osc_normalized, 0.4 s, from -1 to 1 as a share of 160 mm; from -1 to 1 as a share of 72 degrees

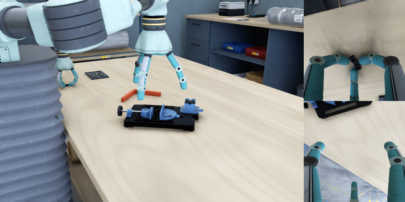R 406 -405 200, 0 0 -100, 17 -98 -1, 142, tips 0 -82 147, 71 41 147, -71 41 147. L 318 366 0, 0 -1 -100, -32 95 0, 25, tips 0 20 133, 18 -10 132, -17 -10 133. Base. Camera 47 -1094 438, 43 84 -34, 89 -46 -1

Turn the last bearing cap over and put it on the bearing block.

[0.000, 0.000, 0.000, 0.000, 0.000, 0.000, -1.00, 0.000, 0.000, 0.000, 0.000, 0.000, 0.000, 0.000, 0.000, 0.000, 0.000, 0.000, 0.000, 0.000, 0.000, 0.000, 0.77, 0.000, -0.009, -0.006, -0.013, 0.010, 0.000, 0.012, 0.009, 0.000, 0.000, 0.000, 0.000]
